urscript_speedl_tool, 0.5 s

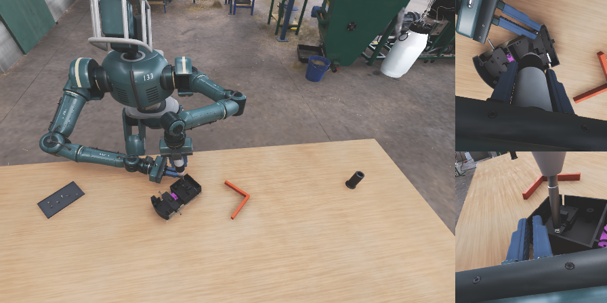R -157 796 548, 98 20 -9, -9 0 -100, 7. L -145 676 514, 0 100 0, 99 0 15, 37. Base. Camera 863, 5 75 65, 100 -6 0

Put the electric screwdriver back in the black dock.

speedl(in_tool([0.000, 0.000, 0.000, 0.00, 0.00, 0.00]), a=5) # right
rq_move(235) # right
speedl(in_tool([0.001, 0.000, 0.002, 0.00, 0.00, 0.00]), a=5) # left
rq_move(252) # left
set_base([0.000, 0.000, 0.000])
